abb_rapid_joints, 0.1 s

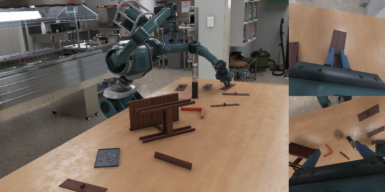R joints 123 21 -74 91 -55 115 -98, 347 -60 369, 0 0 -100, 0 100 0, 110. L joints 94 34 -114 71 -113 89 123, 580 368 22, 9 61 -78, 99 -14 0, 17. Torso joints 258. Base. Camera 1156 -1687 595, -51 81 -29, 85 52 -5
T_ROB_R: MoveAbsJ [123.4,21.1,-73.6,90.6,-55.2,114.8,-97.9], vmax, fine, tool0;
T_ROB_R: g_MoveTo 110.0;
T_ROB_L: MoveAbsJ [93.9,33.9,-114.4,71.3,-112.9,89.5,122.7], vmax, fine, tool0;
T_ROB_L: g_MoveTo 16.8;
Set_torso [258.0];
Set_base [0.0,0.0,0.0];

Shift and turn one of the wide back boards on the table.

T_ROB_R: MoveAbsJ [123.4,21.1,-73.6,90.5,-55.2,114.8,-97.9], vmax, fine, tool0;
T_ROB_L: MoveAbsJ [93.8,33.9,-114.4,71.2,-112.9,89.4,122.8], vmax, fine, tool0;
T_ROB_L: g_MoveTo 33.8;
Set_base [-0.1,-0.2,0.0];
